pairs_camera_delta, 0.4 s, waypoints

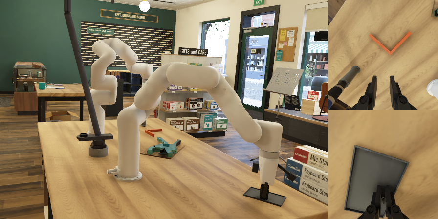R 396 329 1200, -6 98 17, -28 14 -95, 8. L -127 -42 2152, -5 98 17, -33 15 -93, 26. Camera 1293, 6 -98 -17

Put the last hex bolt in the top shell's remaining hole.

R: position x=+1 y=-51 z=-1 rotation rx=-0.3 ry=+0.1 rz=-1.0 grip=-2 | L: position x=+0 y=+0 z=+0
